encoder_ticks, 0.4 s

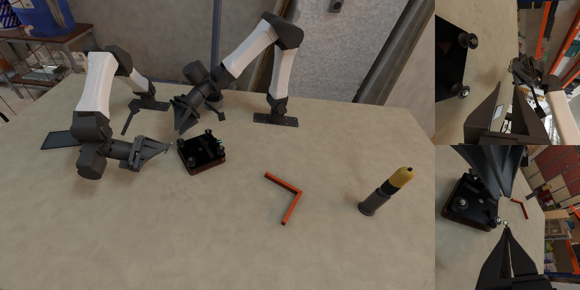R joints 10 42 75 68 21 20, 418 -73 129, -18 92 -36, 36 40 84, 3. L joints 65 5 129 -16 120 -82, 355 -43 146, 77 -49 -40, 28 -31 91, 25. Camera 841 160 618, -68 -11 -73, -17 99 1
2156,2523,2899,2824,2288,2280,3,2787,2101,3512,1869,3409,1112,25

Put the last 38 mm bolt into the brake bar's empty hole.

2156,2523,2899,2824,2284,2281,0,2776,2138,3520,1802,3410,1054,25
